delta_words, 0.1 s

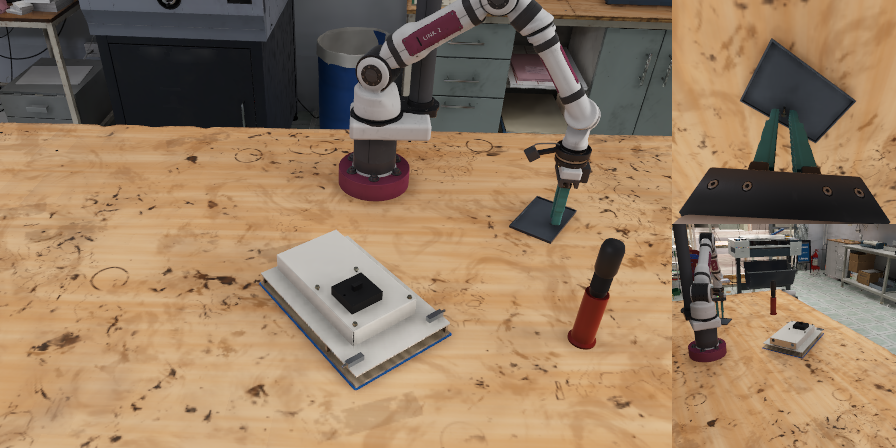R 482 788 1096, 0 100 0, 18 0 98, 14. Camera 815, 0 60 80, 100 0 0

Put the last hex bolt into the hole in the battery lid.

R down 7 tipaway 0
